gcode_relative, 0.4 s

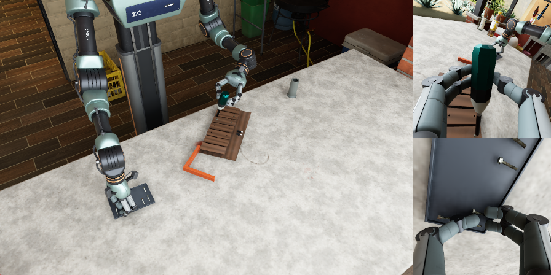R 584 -409 6, 13 -9 -99, 94 34 9, 6, tips 0 -12 129, 12 11 130, -12 11 131. L 443 116 179, 45 -85 -26, -79 -52 32, 27, tips 0 23 145, 12 -21 147, -12 -22 146. Base. Camera 1252 -496 964, -59 39 -70, 55 84 0

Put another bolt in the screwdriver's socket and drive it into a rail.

T1 G91 G1 X-0.2 Y0.6 Z-2.8
T2 G91 G1 X0.0 Y0.0 Z0.0 A0.0 B0.0 C0.0 S12.0
